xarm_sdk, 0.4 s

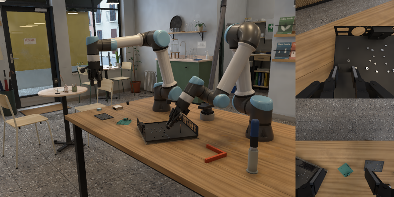R 673 -354 300, 0 0 -100, 0 -100 0, 85. L 450 95 101, 50 -26 -82, -46 -89 0, 30. Camera 1423 1109 567, -61 -76 -22, -78 63 -3
right.set_servo_cartesian([672.7, -353.5, 300.4, -180.0, -0.1, 0.0])
right.set_gripper_position(848)
left.set_servo_cartesian([450.5, 95.2, 101.2, 179.8, -34.5, -27.3])
left.set_gripper_position(295)

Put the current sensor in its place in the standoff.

left.set_servo_cartesian([452.3, 96.3, 72.0, 179.8, -34.6, -27.3])
left.set_gripper_position(186)
